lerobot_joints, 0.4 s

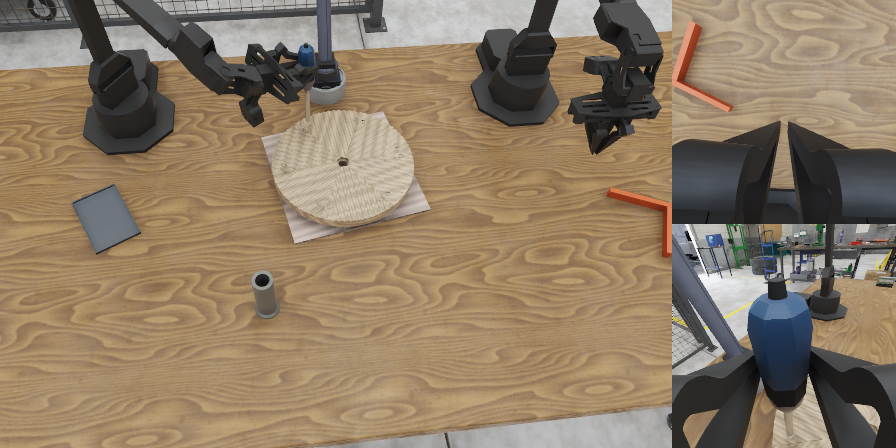R joints 53 0 119 81 62 68, 152 -50 974, -49 80 -35, 85 53 0, 31. L joints 0 -7 103 0 78 0, 400 469 957, 10 0 -100, -1 -100 -1, 6. Camera 1031 -111 1744, -54 8 -84, 11 99 2
{"right_j1.pos": 53.2, "right_j2.pos": -0.3, "right_j3.pos": 118.8, "right_j4.pos": 80.9, "right_j5.pos": 62.1, "right_j6.pos": 67.6, "right_grip.pos": 47, "left_j1.pos": 0.4, "left_j2.pos": -7.0, "left_j3.pos": 103.4, "left_j4.pos": -0.3, "left_j5.pos": 78.1, "left_j6.pos": -0.2, "left_grip.pos": 9}

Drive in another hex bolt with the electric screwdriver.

{"right_j1.pos": 50.9, "right_j2.pos": -1.7, "right_j3.pos": 119.1, "right_j4.pos": 80.0, "right_j5.pos": 62.7, "right_j6.pos": 68.6, "right_grip.pos": 32, "left_j1.pos": 0.4, "left_j2.pos": -7.0, "left_j3.pos": 103.4, "left_j4.pos": -0.3, "left_j5.pos": 78.1, "left_j6.pos": -0.2, "left_grip.pos": 10}
